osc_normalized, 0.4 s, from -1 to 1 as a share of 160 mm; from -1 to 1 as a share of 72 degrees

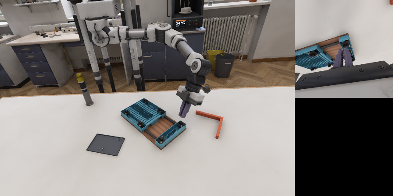R 644 432 80, 27 -32 -91, 78 63 1, 6. Base. Camera 1190 343 573, -81 -9 -58, -6 99 -8

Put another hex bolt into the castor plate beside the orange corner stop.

[-0.003, 0.000, -0.002, 0.001, -0.001, 0.006, 1.00, 0.000, 0.000, 0.000]
